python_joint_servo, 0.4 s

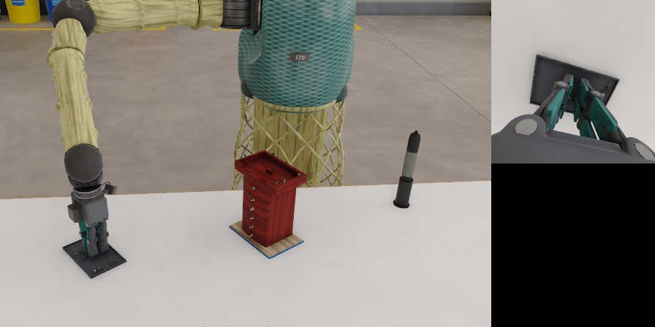R joints 98 56 55 83 -81 -62 -113, 793 -500 30, 0 0 -100, 70 71 0, 13. Torso joints 673. Base. Camera 1823 -93 854, -87 -4 -49, -6 100 3
arm.servo_j([1.705, 0.975, 0.955, 1.441, -1.411, -1.081, -1.965])
arm.gripper.move(0.013)
torso.move(0.673)
base.move(0.000, 0.000, 0.000)

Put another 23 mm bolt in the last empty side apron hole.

arm.servo_j([1.703, 0.974, 0.954, 1.441, -1.413, -1.076, -1.964])
